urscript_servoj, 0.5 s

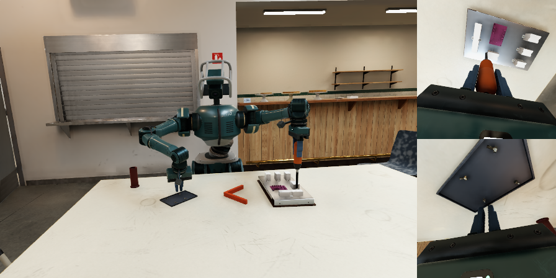R joints 82 35 -93 75 -82 104 29, 458 -236 33, -44 -10 -89, 21 -98 0, 9. L joints 105 42 -96 71 -81 98 -65, 555 299 202, -1 0 -100, -100 5 0, 34. Torso joints 292. Base. Camera 1565 -147 467, -98 6 -18, 6 100 -4
servoj([1.4331, 0.6175, -1.6316, 1.3128, -1.4232, 1.8227, 0.5001]) # right
rq_move(234) # right
servoj([1.8277, 0.7390, -1.6694, 1.2325, -1.4149, 1.7049, -1.1263]) # left
rq_move(176) # left
set_torso([0.292])
set_base([0.000, 0.000, 0.0000])

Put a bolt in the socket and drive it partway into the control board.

servoj([1.4331, 0.6179, -1.6316, 1.3137, -1.4232, 1.8226, 0.5004]) # right
rq_move(233) # right
servoj([1.8240, 0.7296, -1.6692, 1.2185, -1.4170, 1.7041, -1.1321]) # left
rq_move(254) # left
